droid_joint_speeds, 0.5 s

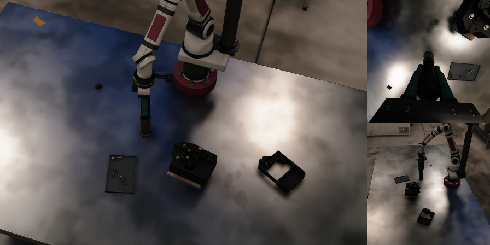R joints 19 16 123 -12 48 43, 302 -102 137, 1 1 -100, 97 26 1, 32. Camera 1371 277 1568, -59 -13 -80, -29 96 5

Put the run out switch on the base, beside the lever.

[0.00, -0.01, 0.00, 0.00, 0.02, 0.00, 0.42]
